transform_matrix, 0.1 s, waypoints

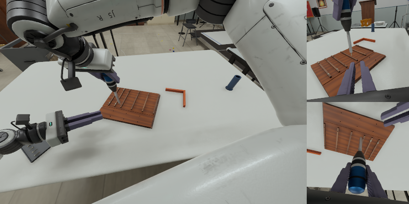R 522 19 228, 48 -22 -85, 41 91 -1, 37. L 459 120 100, 25 -92 -29, -96 -27 5, 15. Base. Head -20 50. Camera 142 -26 491, 60 -22 -77, -34 -94 0
right matrix: -0.775 0.414 0.478 0.522 0.348 0.910 -0.224 0.019 -0.528 -0.007 -0.849 0.228; gripper: 0.037
left matrix: 0.123 -0.961 0.248 0.459 -0.265 -0.273 -0.925 0.120 0.956 0.048 -0.288 0.100; gripper: 0.015
base: 0.000 0.000 0.000
head: -0.348 0.874

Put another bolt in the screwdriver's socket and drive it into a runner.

right matrix: -0.781 0.384 0.492 0.559 0.326 0.923 -0.204 0.016 -0.533 0.001 -0.846 0.196; gripper: 0.027
left matrix: 0.237 -0.944 0.228 0.475 -0.444 -0.314 -0.839 0.175 0.864 0.098 -0.494 0.093; gripper: 0.009
head: -0.345 0.876
